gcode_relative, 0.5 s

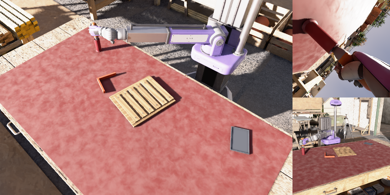R 550 -688 163, -64 -76 -11, 76 -61 -22, 0, tips 36 65 102, 19 31 74, 6 29 74, -9 26 68, -20 27 67. Base. Camera 1391 502 1092, -48 -41 -77, -64 77 0

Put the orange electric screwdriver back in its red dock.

G91 G1 X0.9 Y0.3 Z-0.5
M100 (ring) 1.1 0.0 -0.9
M100 (little) 0.7 0.8 0.9
